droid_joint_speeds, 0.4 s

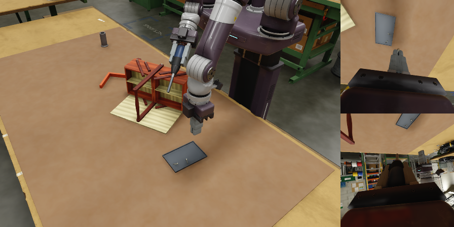R joints -34 12 44 123 1 -53 0, 397 31 311, 67 43 -60, -54 84 0, 34. L joints 11 43 27 76 0 34 -15, 506 272 208, 0 0 -100, 7 100 0, 2. Torso joints 838. Base. Camera 944 729 802, -45 -62 -64, -80 59 0

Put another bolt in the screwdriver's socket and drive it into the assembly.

[-0.41, 0.52, 0.35, -0.66, 0.01, -1.00, -0.01, 1.00, 0.12, -0.10, -0.15, -0.06, -0.01, 0.33, 1.13, 1.00, 0.000, 0.000, 0.000, 0.000]
